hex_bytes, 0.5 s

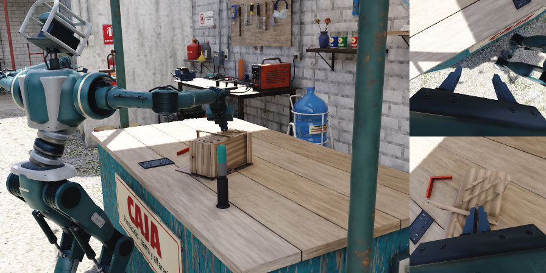R 71 408 1796, 18 78 60, 96 0 -30, 6. L -658 326 2193, 33 94 -9, -26 0 -96, 69. Base. Camera 599, -1 24 97, 100 3 0

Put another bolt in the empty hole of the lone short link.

802801820800800800FFA8008008008008008005E5800800800
